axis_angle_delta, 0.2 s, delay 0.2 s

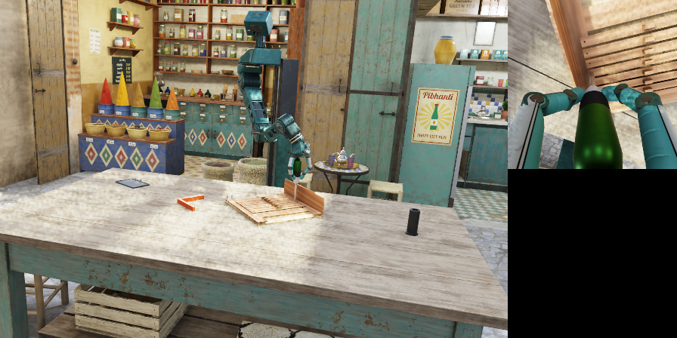R -67 527 135, 1 2 -100, 91 -42 0, 24, tips 0 -19 151, 19 11 151, -18 10 151. Base. Camera 468 2332 605, -18 -96 -23, -98 17 5

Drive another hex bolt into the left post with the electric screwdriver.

position: 0.0 0.0 -0.7; rotation: -0.88 -0.47 -0.06 0.2; gripper: 0.9; thumb: 0.1 2.1 -1.2; index: -3.9 -1.1 -2.6; middle: 3.8 -1.1 -2.4
